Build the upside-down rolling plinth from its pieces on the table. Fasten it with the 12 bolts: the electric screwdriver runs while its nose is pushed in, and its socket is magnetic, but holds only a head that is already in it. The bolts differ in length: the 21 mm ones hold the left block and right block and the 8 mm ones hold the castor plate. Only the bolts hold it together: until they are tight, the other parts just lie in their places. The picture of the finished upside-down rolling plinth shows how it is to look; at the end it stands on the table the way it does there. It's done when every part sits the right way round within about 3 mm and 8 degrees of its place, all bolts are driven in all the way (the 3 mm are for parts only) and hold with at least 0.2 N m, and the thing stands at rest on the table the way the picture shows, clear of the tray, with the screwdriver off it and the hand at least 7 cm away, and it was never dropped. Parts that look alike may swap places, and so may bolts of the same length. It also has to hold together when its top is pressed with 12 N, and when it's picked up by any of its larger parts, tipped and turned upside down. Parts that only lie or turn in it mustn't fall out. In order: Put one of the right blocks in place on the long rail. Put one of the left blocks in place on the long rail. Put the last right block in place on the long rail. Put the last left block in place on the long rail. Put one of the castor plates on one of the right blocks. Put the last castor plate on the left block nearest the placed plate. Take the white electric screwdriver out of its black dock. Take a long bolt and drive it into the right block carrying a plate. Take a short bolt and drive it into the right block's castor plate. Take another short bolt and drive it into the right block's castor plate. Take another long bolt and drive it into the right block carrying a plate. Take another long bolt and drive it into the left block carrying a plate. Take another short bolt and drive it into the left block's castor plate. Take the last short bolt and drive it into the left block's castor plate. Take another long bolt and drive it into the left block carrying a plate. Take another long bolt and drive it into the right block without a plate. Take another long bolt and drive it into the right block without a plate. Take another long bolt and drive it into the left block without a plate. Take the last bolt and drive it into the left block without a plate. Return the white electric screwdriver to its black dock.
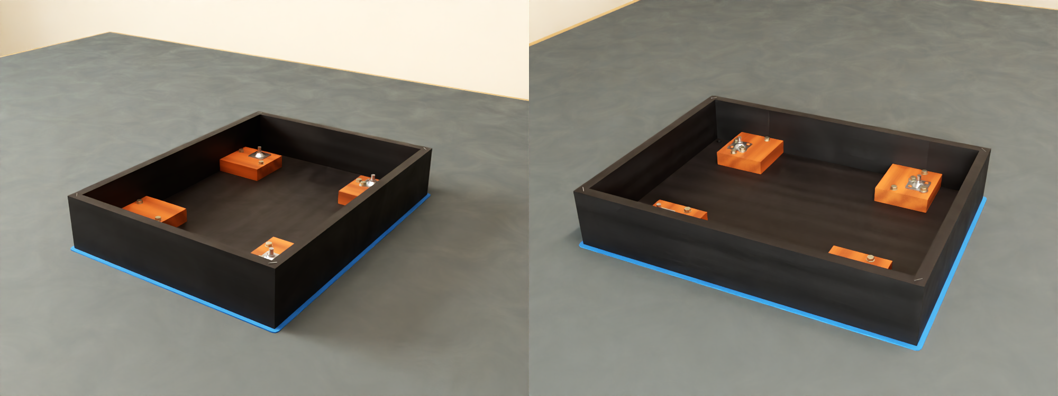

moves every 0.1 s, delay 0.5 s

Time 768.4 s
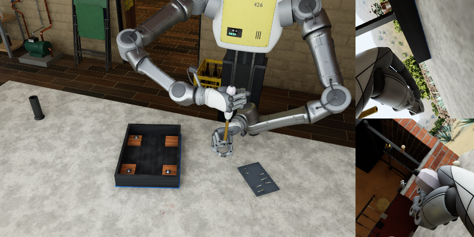C536 R560630467595496530530497405000t523566614i522544569m506544569r489540564e452620543 L544695459494525403600505495000t519455622i520443623m507452571r489455562e654656497

Rm500505495 Lt499496499
Lt499496498
Lt499497498
Lt499497498
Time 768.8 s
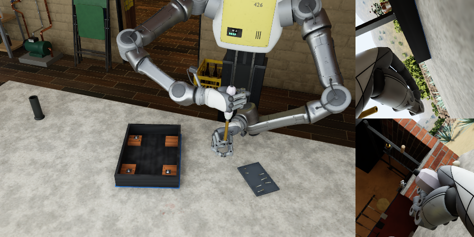C536 R560630467595496530530497405000t523566614i522544569m506544569r489540564e452620543 L544695459494525403600505495000t519455622i520444623m507452571r489455562e654656497

Lt499496498
Lt499496499
Lt499496499
Lt499496499
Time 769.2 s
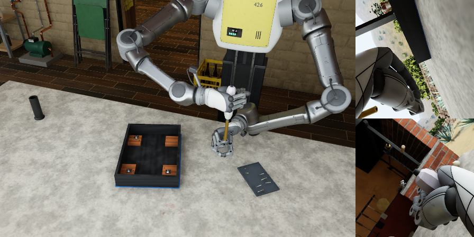C536 R560630467595496530530497405000t523566614i522544569m506544569r489540564e452620543 L544695459494525403600505495000t519455622i520443623m507452571r489455562e654656497

Lt499496498
Lt499497498
Lt499497498
Lt499496498
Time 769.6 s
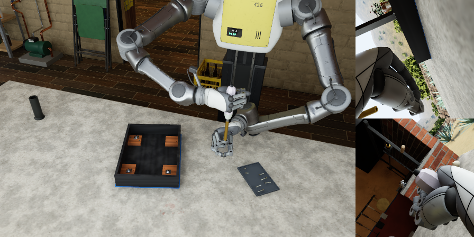C536 R560630467595496530530497405000t523566614i522544569m506544569r489540564e452620543 L544695459494525403600505495000t519455622i520443623m507452571r489455562e654656497

Lt499496499
Rm501505496 Lt499496499
Lt499496499
Lt499496498
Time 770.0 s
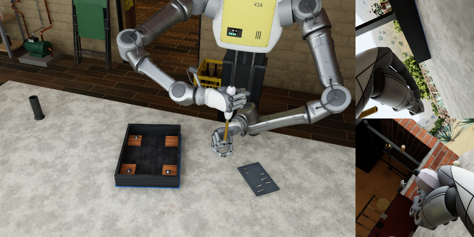C536 R560630467595496530530497405000t523566614i522544569m506544569r489540564e452620543 L544695459494525403600505495000t519455622i520444623m507452571r489455562e654656497

Lt499497498
Lt499497498
Rm500505495 Lt499496498
Lt499496499
